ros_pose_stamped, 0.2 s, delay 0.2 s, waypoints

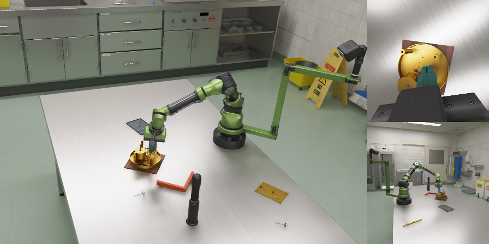R 349 -285 77, -20 -24 -95, -45 88 -13, 1. Camera 1715 333 1079, -82 -28 -50, -36 93 7
pose: {position: {x: 0.3494, y: -0.2850, z: 0.0765}, orientation: {x: 0.223, y: -0.962, z: 0.095, w: 0.124}}
gripper: {position: 0.0013}

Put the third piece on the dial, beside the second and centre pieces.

pose: {position: {x: 0.3527, y: -0.2857, z: 0.0768}, orientation: {x: 0.226, y: -0.957, z: 0.084, w: 0.161}}
gripper: {position: 0.0000}
